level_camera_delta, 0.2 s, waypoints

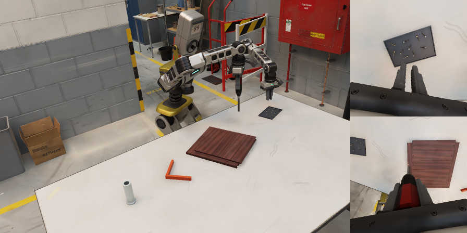R 277 659 1464, 0 100 0, -34 0 -94, 32. L 521 881 1716, 0 100 0, -95 0 -31, 12. Base. Camera 982, -5 49 87, 99 11 0

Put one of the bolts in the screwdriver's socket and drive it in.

R500498500500500500468 L500502500500504500496 B499500500
